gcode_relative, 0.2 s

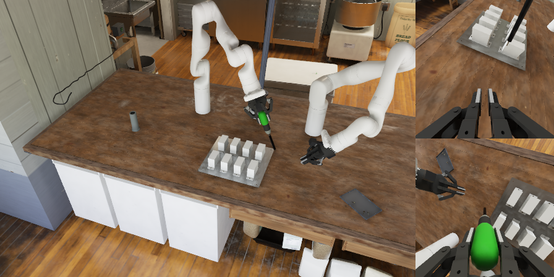R 417 115 283, -3 37 -93, 41 -85 -35, 34. L 426 332 105, 6 -69 -72, -93 -30 21, 11. Camera 1689 368 1190, -72 -30 -62, -36 93 -3

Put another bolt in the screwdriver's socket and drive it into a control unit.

T1 G91 G1 X-0.3 Y-2.1 Z0.5 A-4.4 B-3.4 C11.9 S24.5
T2 G91 G1 X7.9 Y18.5 Z-2.6 A3.7 B7.8 C9.4 S11.0
